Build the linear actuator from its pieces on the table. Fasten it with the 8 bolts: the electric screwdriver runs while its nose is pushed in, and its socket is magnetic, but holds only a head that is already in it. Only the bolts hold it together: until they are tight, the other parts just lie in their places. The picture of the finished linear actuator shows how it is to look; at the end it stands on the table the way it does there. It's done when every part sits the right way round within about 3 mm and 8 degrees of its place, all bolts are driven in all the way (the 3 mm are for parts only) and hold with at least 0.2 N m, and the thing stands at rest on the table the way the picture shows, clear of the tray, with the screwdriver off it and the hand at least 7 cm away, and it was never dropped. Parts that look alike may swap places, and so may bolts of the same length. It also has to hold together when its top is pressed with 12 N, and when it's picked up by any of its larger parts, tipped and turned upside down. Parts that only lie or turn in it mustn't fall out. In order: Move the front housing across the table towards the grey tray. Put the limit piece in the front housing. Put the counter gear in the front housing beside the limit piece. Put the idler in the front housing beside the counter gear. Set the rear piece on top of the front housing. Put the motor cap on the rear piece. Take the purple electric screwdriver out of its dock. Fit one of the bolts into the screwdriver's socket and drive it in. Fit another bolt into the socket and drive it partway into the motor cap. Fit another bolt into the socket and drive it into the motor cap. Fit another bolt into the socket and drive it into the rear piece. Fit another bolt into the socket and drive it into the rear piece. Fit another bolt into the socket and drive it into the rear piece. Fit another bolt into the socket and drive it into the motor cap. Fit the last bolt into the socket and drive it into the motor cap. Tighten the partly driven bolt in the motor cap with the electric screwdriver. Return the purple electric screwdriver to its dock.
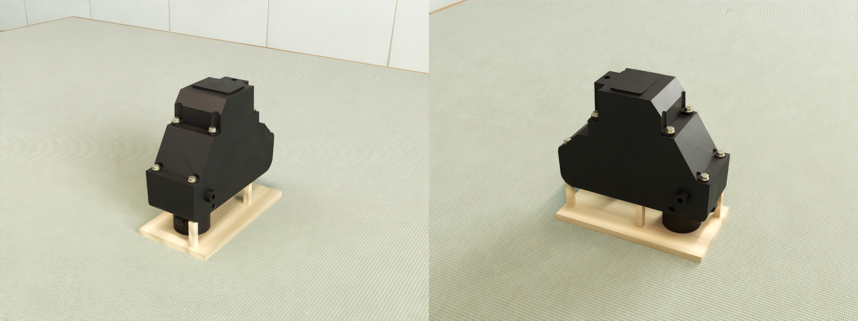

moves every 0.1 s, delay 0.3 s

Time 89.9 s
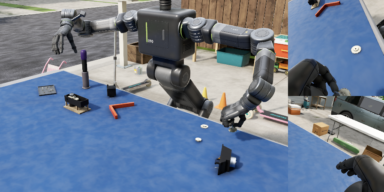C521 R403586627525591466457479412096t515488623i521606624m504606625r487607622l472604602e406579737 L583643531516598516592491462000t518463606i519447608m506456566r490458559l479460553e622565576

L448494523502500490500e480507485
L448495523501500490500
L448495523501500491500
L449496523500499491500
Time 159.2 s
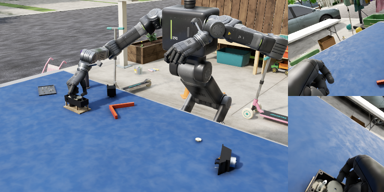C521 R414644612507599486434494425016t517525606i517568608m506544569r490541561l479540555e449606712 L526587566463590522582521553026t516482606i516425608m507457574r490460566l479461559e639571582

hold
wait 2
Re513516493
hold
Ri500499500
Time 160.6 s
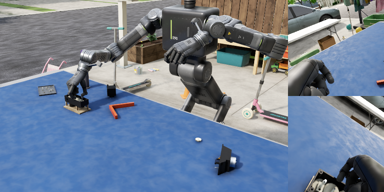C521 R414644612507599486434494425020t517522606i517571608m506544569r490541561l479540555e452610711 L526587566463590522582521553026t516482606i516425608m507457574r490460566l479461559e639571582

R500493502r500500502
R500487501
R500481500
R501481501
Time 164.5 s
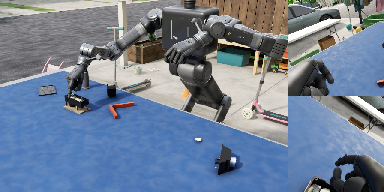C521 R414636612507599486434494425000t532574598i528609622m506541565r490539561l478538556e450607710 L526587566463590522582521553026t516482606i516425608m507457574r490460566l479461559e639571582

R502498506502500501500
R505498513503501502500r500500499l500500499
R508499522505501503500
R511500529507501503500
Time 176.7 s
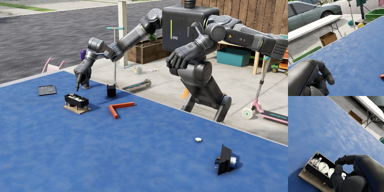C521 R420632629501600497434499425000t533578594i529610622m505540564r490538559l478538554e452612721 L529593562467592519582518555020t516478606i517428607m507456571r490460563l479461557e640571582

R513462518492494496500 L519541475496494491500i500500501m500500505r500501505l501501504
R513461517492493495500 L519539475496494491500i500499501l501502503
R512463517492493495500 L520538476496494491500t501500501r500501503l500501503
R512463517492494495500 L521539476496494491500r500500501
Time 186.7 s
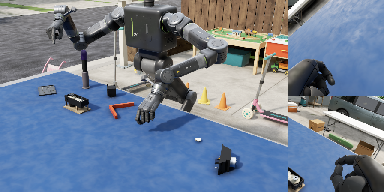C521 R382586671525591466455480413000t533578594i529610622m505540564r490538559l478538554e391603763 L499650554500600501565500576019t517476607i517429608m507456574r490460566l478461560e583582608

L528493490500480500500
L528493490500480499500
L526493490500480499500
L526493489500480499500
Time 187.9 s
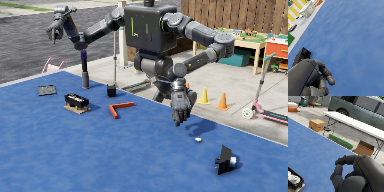C521 R382586671525591466455480413000t533578594i529610622m505540564r490538559l478538554e391603763 L531645541499600500489500599019t517476607i517429608m507456574r490460566l478461560e591576611

L526494491500480499500
L527497490500480499500
L526501490500480500500
L520510493500485500500
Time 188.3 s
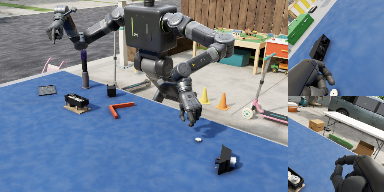C521 R382586671525591466455480413000t533578594i529610622m505540564r490538559l478538554e391603763 L542643537499600500462500593019t517476607i517429608m507456574r490460566l478461560e591576611

L510519497500492500500
L504521499500497499500e494506497
L501515500
L500506500
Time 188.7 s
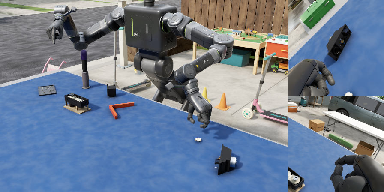C521 R382586671524591466455480413000t533578594i529610622m505540564r490538559l478538554e391603763 L552644533499600500440499580019t517476607i517429608m507456574r490460566l478461560e589578610

hold
hold
hold
hold
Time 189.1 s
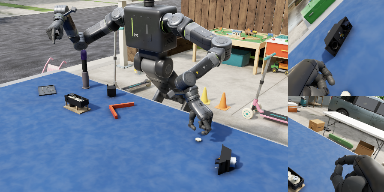C521 R382586671525591466455480413000t533578594i529610622m505540564r490538559l478538554e391604762 L553651532500600500438500578019t517476607i517429608m507456574r490460566l478461560e587580609

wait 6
L500500501
L500503501
L501507501
L500512501
L500514501
L500514501
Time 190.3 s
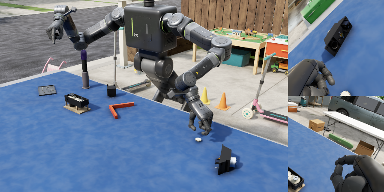C521 R382586671525591466455480413000t533578594i529610622m505540564r490538559l478538554e391604762 L553651532500600500438500578019t517476607i517429608m507456574r490460566l478461560e587580609

L500511501
L500508501
L500505501
L500502501
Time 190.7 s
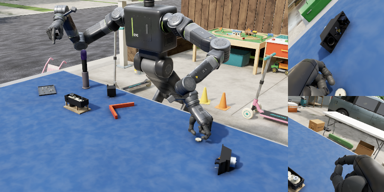C521 R382586671525591466455480413000t533578594i529610622m505540564r490538559l478538554e391604762 L553657532500600500438500578019t517476607i517429608m507456574r490460566l478461560e586582609

hold
hold
Lt500496500i500504500
Lt500495500i500505500
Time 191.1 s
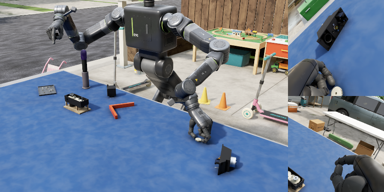C521 R382586671525591466455480413000t533578594i529610622m505540564r490538559l478538554e391604762 L553660532500600500438500578019t517476607i517429608m507456574r490460566l478461560e585584609

Li500505500
Li501505500
Lt500499500i501505500
Lt500498500i500503500
Lt500501499i500501499r500500499
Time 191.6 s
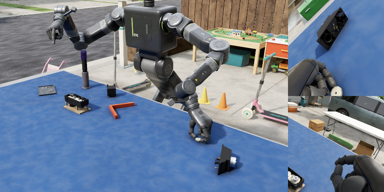C521 R382586671525591466455480413000t533578594i529610622m505540564r490538559l478538554e391604762 L553660532500600500438500578012t517472607i517434608m507456574r490460566l478461560e585584609

Lt500500499i500502499m500500497r500500497l501499498
Lt500498499i500503499
Lm500500497r500500497l501500497
Lm500500497l500500498
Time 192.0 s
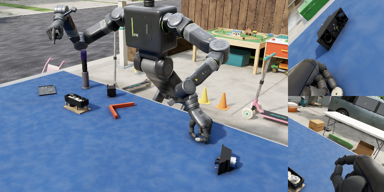C521 R382586671525591466455480413000t533578594i529610622m505540564r490538559l478538554e391604762 L553660532500600500438500578011t517472607i518436608m507456574r490460566l478461560e585584609

Lr500499498l500500498
hold
Lm500500499r500499499
hold
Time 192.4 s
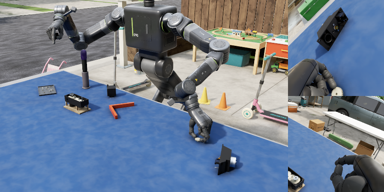C521 R382586671525591466455480413000t533578594i529610622m505540564r490538559l478538554e391604762 L553660532500600500438500578010t517472607i518437608m507456570r490460562l479461557e585584609

Ll500499499
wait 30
L500496500
L500492500
L498483501
L495476504500501500500
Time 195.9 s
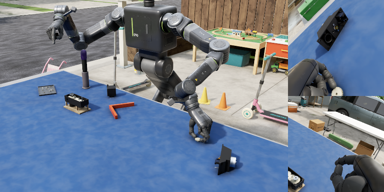C521 R382586671525591466455480413000t533578594i529610622m505540564r490538559l478538554e391604762 L553659532500600500438500578010t517472607i518437608m507456568r490459561l478459555e585584609

L483477511501504501500
L469484519503508501500
L458490524504511501500
L455492525504512501500
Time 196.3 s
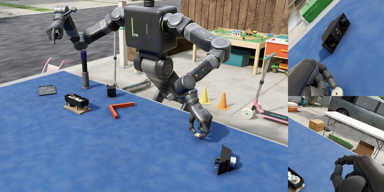C521 R382586671525591466455480413000t533578594i529610622m505540564r490538559l478538554e391604762 L552653533500600500438500579010t517471607i518436608m507456568r490459561l478459555e587581610

L454493525503512501500
L454493526503512501500e489503495
L454493527503512501500
L454493528503512501500
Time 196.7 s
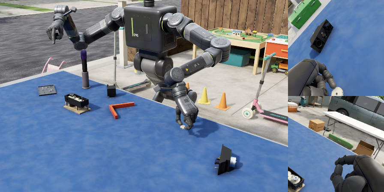C521 R382586671525591466455480413000t533578594i529610622m505540564r490538559l478538554e391604762 L536649542499600505450495587010t517471607i518436608m507456568r490459561l478459555e586581609

L453494528503512501500
L452494527503513502500
L454494526502513502500
L455494526502512501500
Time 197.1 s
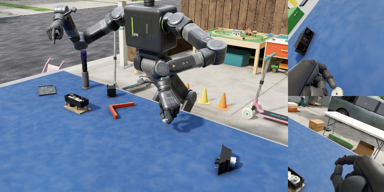C521 R382586671525591466455480413000t533578594i529610622m505540564r490538559l478538554e391603763 L518647553499600509466491594010t517471607i518436608m507456568r490459561l478459555e581583607

L455493526501512501500e475507492
L453492526501513501500
L454491526501513501500
L455492527501513501500
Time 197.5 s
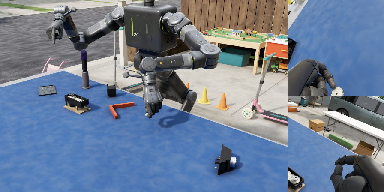C521 R382586671525591466455480413000t533578594i529610622m505540564r490538559l478538554e391603763 L499645564499599512482488598010t517471607i518436608m507456568r490459561l478459555e573588605

L456493527500513501500
L456493527500513501500
L456493527500513501500
L457493526499513501500e467503499
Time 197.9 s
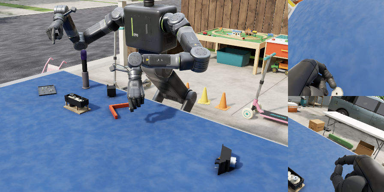C521 R382586671525591466455480413000t533578594i529610622m505540564r490538559l478538554e391603762 L481642574500599513500487599010t517471607i518436608m507456568r490459561l478459555e561591602

L456493526499513502500
L456492526498513502500
L455492527498512502500i501504498
L454492527498513501500e460500503
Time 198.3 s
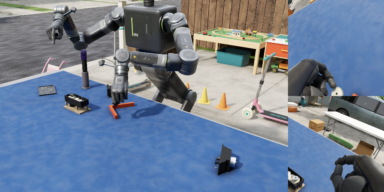C521 R382586671525591466455480413000t533578594i529610622m505540564r490538559l478538554e391603763 L463640585502599512518488598010t517471607i518437608m507456568r490459561l478459555e548594601

L455492527498513501500
L456493527498513501500
L456493527497513502500
L456493526497513502500
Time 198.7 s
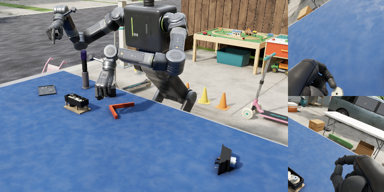C521 R381586671525591466455480413000t533578594i529610622m505540564r490538559l478538554e391603763 L445637595502600509536490593010t517471607i518437608m507456568r490459561l478459555e533595602

L457492526497513502500e464494511
L457492526497512502500
L459494526496512502500
L463500525497511502500
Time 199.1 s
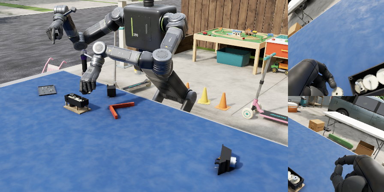C521 R381586671525591466455480413000t533578594i529610622m505540564r490538559l478538554e391603763 L427635606502600506552494585010t517471607i518437608m507456568r490459561l478459555e518594606

L474510518498508502500
L488519509499504501500
L498521503
L501515500e500504502
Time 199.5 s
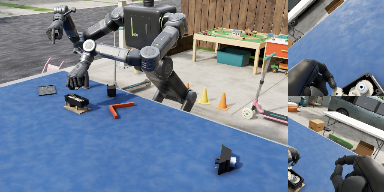C521 R381586671525591466455480413000t533578594i529610622m505540564r490538559l478538554e391603763 L410634615501600501565499576010t517471607i518437608m507456568r490459561l478459555e504593612

L501507500
hold
hold
hold
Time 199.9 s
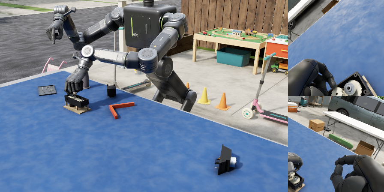C521 R382586671525591466455480413000t533578594i529610622m505540564r490538559l478538554e391603762 L408641617500600501566499575010t517471607i518437608m507456568r490459561l478459555e502595615

hold
hold
L501499500
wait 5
Li500503499
hold
hold
hold
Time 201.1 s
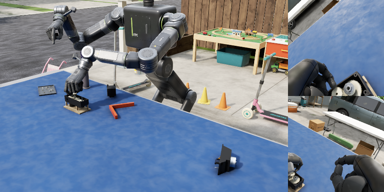C521 R381586671525591466455480413000t533578594i529610622m505540564r490538559l478538554e391603763 L408642617500600501566500575010t517471607i518437608m507456568r490459561l478459555e502595615

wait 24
Li501504498
L502500499500500502500
L502501499501500504500
L503502499502501504500
L502502499502501503500t500499499
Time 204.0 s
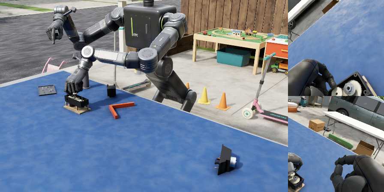C521 R381586671525591466455480413000t533578594i529610622m505540564r490538559l478538554e391603763 L408642617500600501566500575010t517471607i518437608m507456568r490459561l478459555e502595615

L502502499501500502500
L501502499
L501502500
L501502500
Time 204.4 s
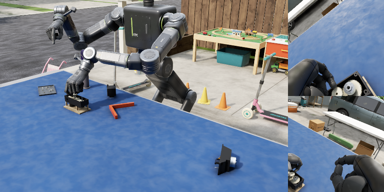C521 R382586671525591466455480413000t533578594i529610622m505540564r490538559l478538554e391603763 L408643616496600502567501574010t517471607i518437608m507456568r490459561l478459555e505597614

L501502500
L501502500
L501502500i500503499
L501502500
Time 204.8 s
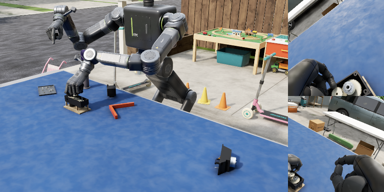C521 R381586671525591466455480413000t533578594i529610622m505540564r490538559l478538554e391603763 L408644616495600503567501575010t518472607i518437608m507456568r490459561l478459555e505598614

hold
L502501500
L502501500
L501501499
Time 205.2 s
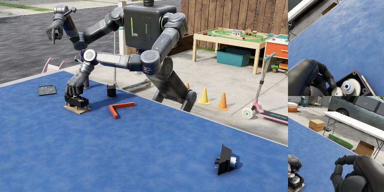C521 R381586671525591466455480413000t533578594i529610622m505540564r490538559l478538554e391603763 L408645616495600503567501575010t518472607i518437608m507456568r490459561l478459555e505598614

L501501500
L501499500
hold
hold
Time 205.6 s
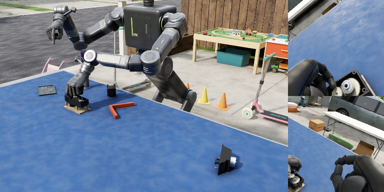C521 R381586671525591466455480413000t533578594i529610622m505540564r490538559l478538554e391603763 L408646616495600503567502575010t518472607i518437608m507456568r490459561l478459555e505598614

hold
hold
hold
hold
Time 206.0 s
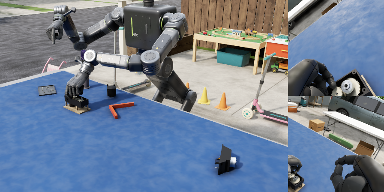C521 R381586671525591466455480413000t533578594i529610622m505540564r490538559l478538554e391603763 L408646616495600503567501575010t518472607i518437608m507456568r490459561l478459555e505598614

hold
Li500502499
Lt500499500i500501500
Lt500501500i500499500
Lt500502500i500498500
Lt500503500i500497500
Lt499505501i499494500m500500501r500500501l500500501
Lt499507500i499493500m500500503r500501503l500501503
Lm500500504r500501504l500501504
Lt499506500m500500504
